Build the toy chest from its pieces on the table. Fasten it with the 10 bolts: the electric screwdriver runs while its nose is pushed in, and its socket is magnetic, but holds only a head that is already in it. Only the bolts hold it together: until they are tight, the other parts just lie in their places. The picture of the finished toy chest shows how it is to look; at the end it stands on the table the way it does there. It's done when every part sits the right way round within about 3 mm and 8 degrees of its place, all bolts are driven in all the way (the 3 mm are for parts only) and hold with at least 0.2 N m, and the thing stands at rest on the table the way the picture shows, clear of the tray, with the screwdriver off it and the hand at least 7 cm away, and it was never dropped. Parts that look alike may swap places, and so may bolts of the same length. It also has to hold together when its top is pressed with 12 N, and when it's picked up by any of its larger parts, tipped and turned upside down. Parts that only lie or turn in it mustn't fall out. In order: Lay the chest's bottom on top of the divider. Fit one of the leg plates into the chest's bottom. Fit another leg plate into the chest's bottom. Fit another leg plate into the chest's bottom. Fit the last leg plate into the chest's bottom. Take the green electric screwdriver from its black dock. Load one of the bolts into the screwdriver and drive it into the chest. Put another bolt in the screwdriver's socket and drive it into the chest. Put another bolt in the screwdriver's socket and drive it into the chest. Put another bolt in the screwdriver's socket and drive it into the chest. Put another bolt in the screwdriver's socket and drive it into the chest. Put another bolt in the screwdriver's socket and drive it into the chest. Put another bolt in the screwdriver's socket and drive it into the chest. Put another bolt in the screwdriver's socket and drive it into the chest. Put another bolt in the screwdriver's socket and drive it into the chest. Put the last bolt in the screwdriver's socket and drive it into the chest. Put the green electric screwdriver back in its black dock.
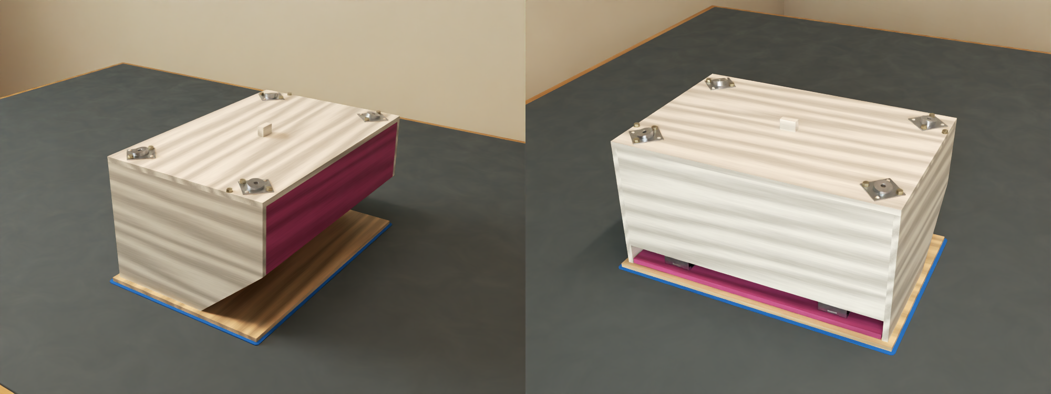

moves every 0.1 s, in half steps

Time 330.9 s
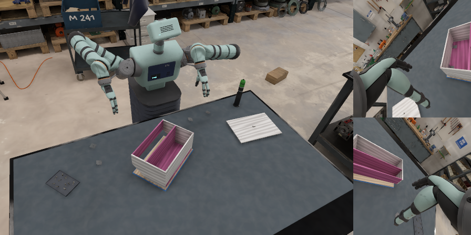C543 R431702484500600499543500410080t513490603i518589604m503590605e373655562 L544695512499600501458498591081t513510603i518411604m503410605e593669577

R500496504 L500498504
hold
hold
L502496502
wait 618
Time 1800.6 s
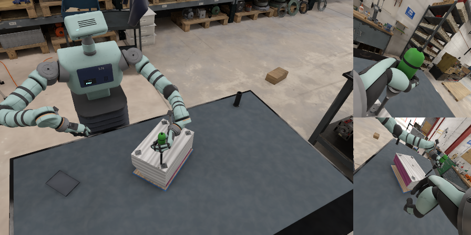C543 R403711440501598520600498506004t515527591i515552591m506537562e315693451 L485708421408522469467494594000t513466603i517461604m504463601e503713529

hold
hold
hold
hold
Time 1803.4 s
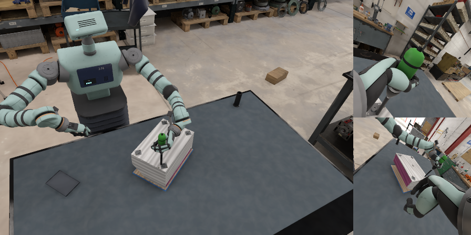C543 R403711440501598520600498506004t515527591i515552591m506537562e315693451 L485709421408523469467494594000t513466603i517461604m504463601e503714530

hold
L498504502t505481492
L498504502
hold
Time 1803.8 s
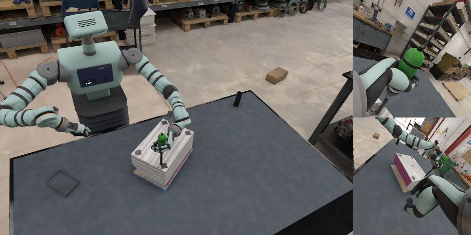C543 R403711440501598520600498506004t515527591i515552591m506537562e315693451 L485709421408523469467494594000t513466603i517461604m504463601e503714529

L500504502
hold
L500506502
hold
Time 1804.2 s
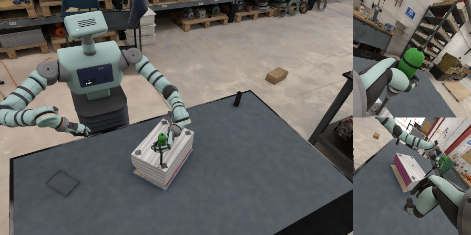C543 R403711440501598520600498506004t515527591i515552591m506537562e315693451 L485709421408523468466495594000t513466603i517461604m504463601e503714530

hold
hold
L498506502
hold
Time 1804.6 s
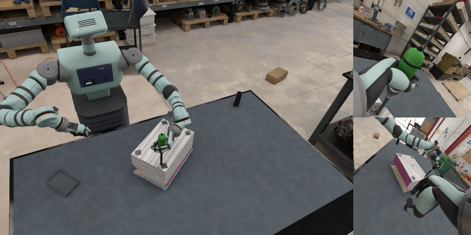C543 R403711440501598520600498506004t515527591i515552591m506537562e315693451 L485709421408523469467495594000t513466603i517461604m504463601e503714529

hold
hold
hold
hold
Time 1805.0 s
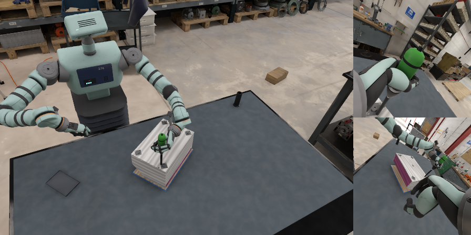C543 R403711440501598520600498506004t515527591i515552591m506537562e315693451 L485709421408523469467495594000t513466603i517461604m504463601e503714529

L500504502
hold
L500500502
L500496502
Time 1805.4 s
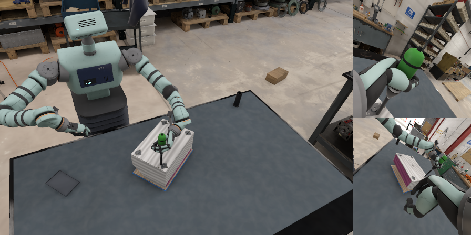C543 R403711440501598520600498506004t515527591i515552591m506537562e315693451 L485709421408523469467494594000t513466603i517461604m504463601e503714529

L500494504
L498492504
L498486502
L500476502
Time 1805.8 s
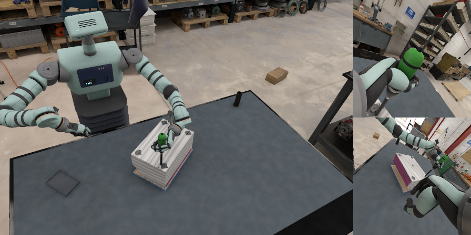C543 R403712439501598520600498506004t515527591i515552591m506537562e315693451 L485707421408522469467494594000t512466603i517461604m504463601e503713530

L500458504
L498444506
L496444506
L498458506
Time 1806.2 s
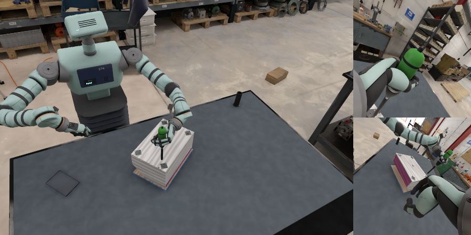C543 R403711440501598520600498506004t515527591i515552591m506537562e314693451 L485697421408522469467494594000t512466603i517461604m504463601e505708529

L498474504
L498486502
hold
hold
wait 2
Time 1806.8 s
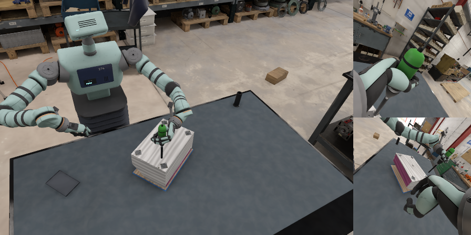C543 R403711440501598520600498506004t515527591i515552591m506537562e315693451 L485695421408521469467494594000t512466603i517461604m504463601e506707529

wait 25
Lt506481492
hold
Li498520487
hold
hold
Li498519488
hold
hold
hold
hold
Lt507481492
hold
hold
hold
hold
hold
hold
hold
hold
hold
hold
Lt507480492
hold
hold
Lt507481492
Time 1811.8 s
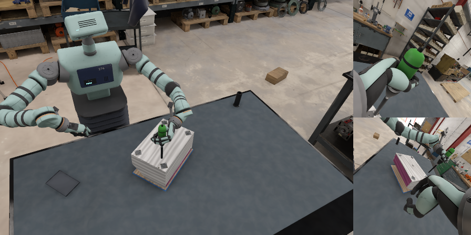C543 R403711439501598520600498506004t515527591i515552591m506537562e315693451 L485695421407521469467494594000t512466603i517461603m504463601e506707529

hold
hold
hold
hold
hold
hold
hold
Lt507480491
hold
hold
Li498519489
hold
hold
Lt507482492i498520488
hold
hold
hold
hold
hold
hold
hold
hold
hold
hold
hold
hold
hold
hold
hold
hold
hold
hold
hold
hold
hold
hold
hold
hold
hold
hold
hold
Li498521487
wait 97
Lt507482493
hold
hold
Lt507481492
hold
hold
hold
hold
hold
hold
hold
hold
hold
hold
hold
hold
hold
hold
hold
hold
hold
hold
hold
hold
hold
hold
hold
hold
hold
hold
Li498520488
hold
hold
hold
hold
hold
hold
hold
hold
hold
hold
hold
hold
L502496510500498498500
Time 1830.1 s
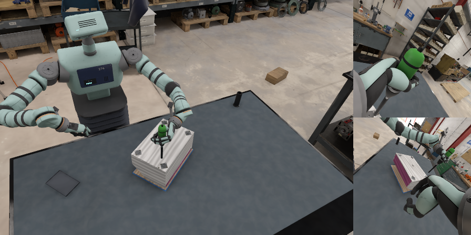C543 R403712439501598520600498506004t515527591i515552591m506537562e315693451 L485695422408522468467494594000t512466603i517461604m504463601e506707529

L508494520500496498500
L519494536500494500500
L527494551500492500500
L540494569500488500500
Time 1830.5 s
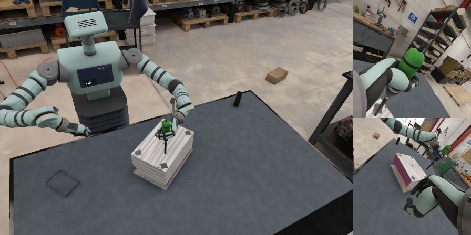C543 R403712439501598520600498506004t515527591i515552591m506537562e315693451 L489695428409522464462494592000t512466603i517461604m504463601e510708537

L550496583500484498500
L554496591500484498500
L554494595500484500500
L552494595500482500500
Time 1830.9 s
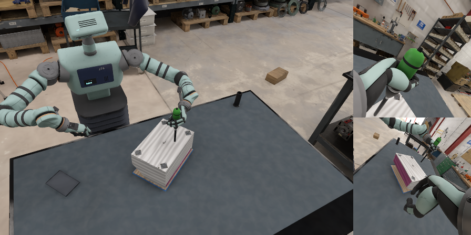C543 R403711440501598520600498506004t515527591i515552591m506537562e315693451 L503695449416522450448495585000t512466603i517461604m504463601e518708559

L552494593500482500500
L552496593500484500500
L552498593500484500500
L550498591500484500500
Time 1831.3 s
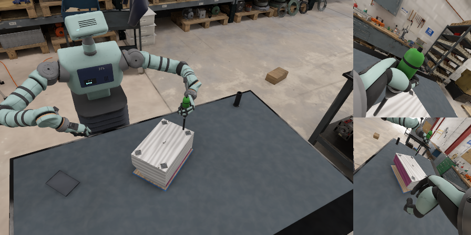C543 R403711440501598520600498506004t515527591i515552591m506537562e315693451 L516695469424521439437495577000t512466603i517461604m504463601e520705583

L550496589500484500500
L552498589500484498500
L554498591502484498500
L554498593502482500500
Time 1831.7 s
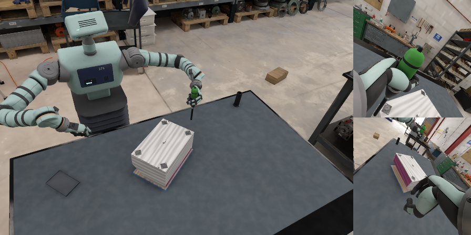C543 R404711440501598520600498506004t515527591i515552591m506537562e315694451 L527695486431522431428495570000t512466603i517461604m504463601e515704601

L552498591500482500500
L554500591500482500500
L556500591500482500500
L554500593500482500500
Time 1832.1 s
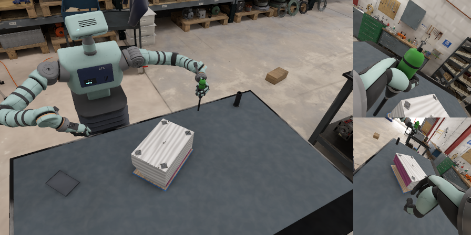C543 R404711440501598520600498506004t515527591i515552591m506537562e315694451 L541696508443521420418495557000t512466603i517461604m504463601e508707615

L552500595500482498500
L552500595500482498500
L552500593500482500500
L554500591500482500500
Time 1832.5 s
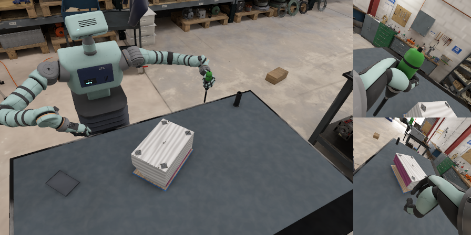C543 R404711440501598520600498506004t515527591i515552591m506537562e315694451 L554697528455521413411495545000t512466603i517461604m504463601e500711624

L558502591502482500500
L556502591502482500500
L550500589500482498500
L542498579500482500500
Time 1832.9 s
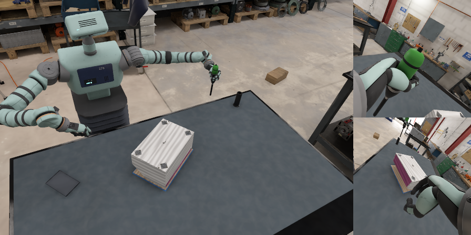C543 R404711440501598520600498506004t515527591i515552591m506537562e315694451 L565698545465521409406495535000t512466603i517461604m504463601e496712627

L535498567500486500500
L523498550502490500500
L513498530502494500500
L504498516
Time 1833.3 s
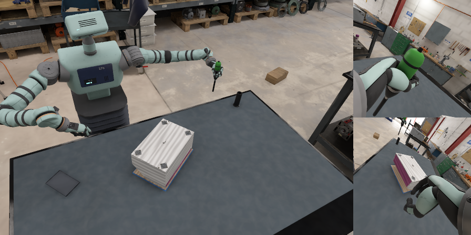C543 R404711440501598520600498506004t515527591i515552591m506537562e315694451 L572699556472522406404495527000t512466603i517461604m504463601e494712629

L500496506500498498500
hold
L496496502
hold
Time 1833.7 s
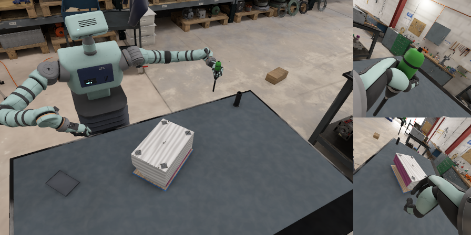C543 R404711440501598520600498506004t515527591i515552591m506537562e315694451 L572699556473521406404496526000t512466603i517461604m504463601e494713629

hold
B500504500
B500513500
L500496502502500502500 B501526500
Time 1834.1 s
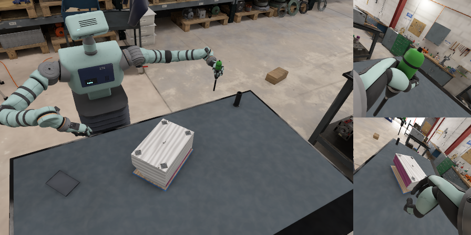C543 R406712441501598520600498506004t515527591i515552591m506537562e317694452 L574698557473522406404496526000t512466603i517461604m504463601e496713630

L508502506 B502538500
B502548500
B502556500
B502560500
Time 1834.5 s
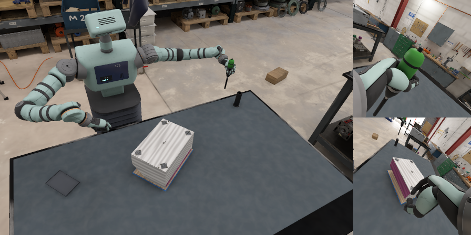C543 R428711450501598520600498506004t515527591i515552591m506537562e336694460 L596699566473522406404494526000t512466603i517461604m504463601e515712638

B502561500
L492492500500500498500 B502560500
B501555500
L494492500 B501547500
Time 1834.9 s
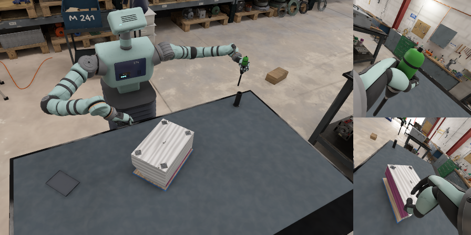C543 R452711460500598520600499506004t515527591i515552591m506537562e360694470 L620700576473521406404495526000t512466603i517461604m504463601e539712648

B501538500
B501526500
B501512500
hold
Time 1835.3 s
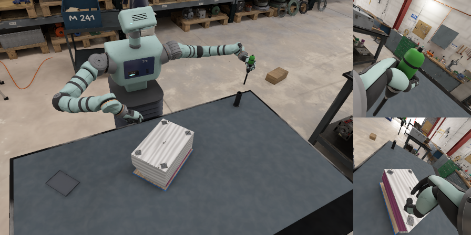C543 R460711464500598520600499506004t515527591i515552591m506537562e370694475 L629700580473521406404495526000t512466603i517461604m504463601e549712653

hold
hold
hold
hold
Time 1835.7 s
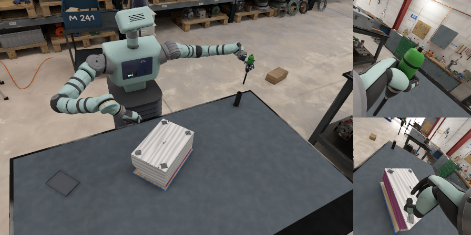C543 R459711463501598520600498506004t515527591i515552591m506537562e371694474 L627699580473522406404495526000t512466603i517461604m504463601e550712653

hold
hold
hold
hold
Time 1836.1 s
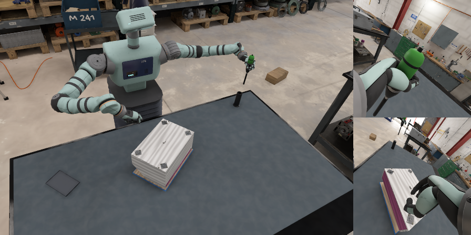C543 R459711463501598520600498506004t515527591i515552591m506537562e371694474 L627699580473522406404495526000t512466603i517461604m504463601e550712653

hold
hold
hold
hold
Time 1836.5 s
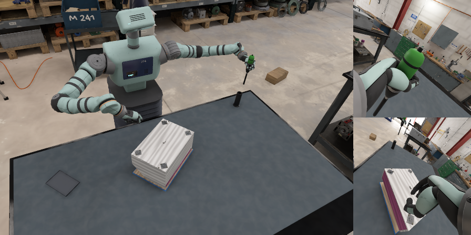C543 R459711463501598520600498506004t515527591i515552591m506537562e371694474 L628699580473521406404495526000t512466603i517461604m504463601e550712652

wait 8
Lt507480491
hold
hold
Lt507481492i498520488
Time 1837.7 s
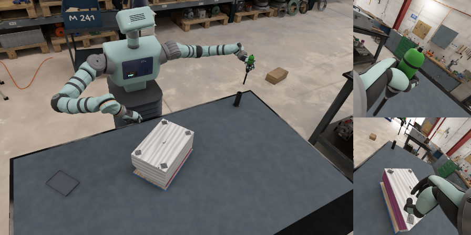C543 R459711463501598520600498506004t515527591i515552591m506537562e371694474 L628699580473522406404495526000t512465603i517461604m504463601e550712653

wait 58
Lt506481492
hold
hold
hold
hold
hold
hold
hold
hold
hold
hold
hold
hold
hold
hold
hold
hold
hold
hold
hold
Lt507481492
hold
hold
hold
hold
hold
hold
hold
hold
hold
hold
hold
hold
hold
hold
hold
hold
hold
hold
L496502502
L496510504
L494524508
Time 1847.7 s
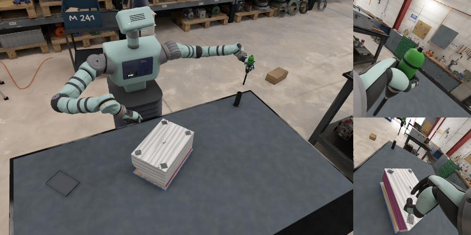C543 R459711463501598520600498506004t515527591i515552591m506537562e371694474 L627700580473522406404495526000t512465603i517461604m504463601e549713652

L492538512
L492548512500502498500
L492552510
L492552508500500500500
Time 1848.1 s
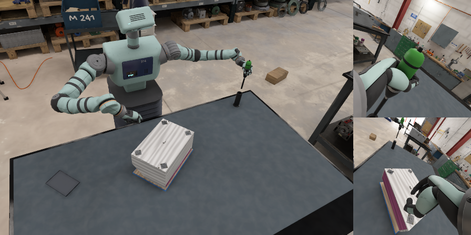C543 R459711463501598520600498506004t515527591i515552591m506537562e371694474 L626712582472521406404496527000t512465603i517461604m504463601e546720651

L494546504500500500500
L496546502
L496544502
L496546502
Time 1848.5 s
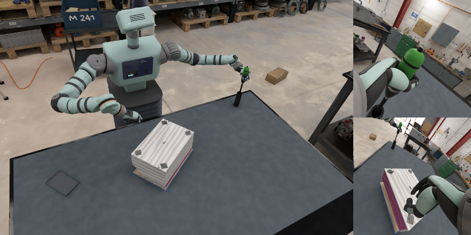C543 R459711463501598520600498506004t515527591i515552591m506537562e371694474 L626723583472521406404495527000t512465603i517461604m504463601e544726648

L496546500
L496546500
L496548502
L496546502
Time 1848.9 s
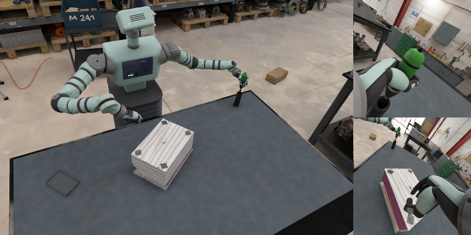C543 R459711463501598520600498506004t515527591i515552591m506537562e371694474 L626734583472521406404495527000t512465603i517461604m504463601e542732644

L496540502
L498526502
L498514502
L498506500
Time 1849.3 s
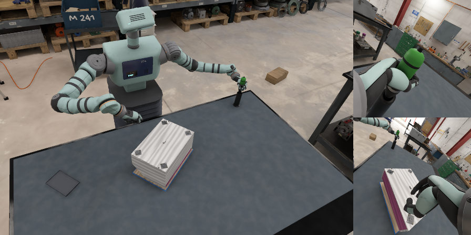C543 R459711463501598520600498506004t515527591i515552591m506537562e371694474 L626742583472521406404495527000t512465603i517461604m504463601e542735642

hold
hold
hold
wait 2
L496496502
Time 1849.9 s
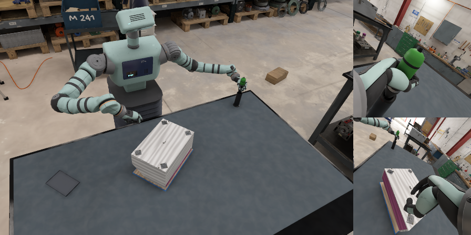C543 R459711463501598520600498506004t515527591i515552591m506537562e371694474 L626743583472521406404495527000t512465603i517461604m504463601e542735641

L496498502
L498500500
L498504500
L498506502
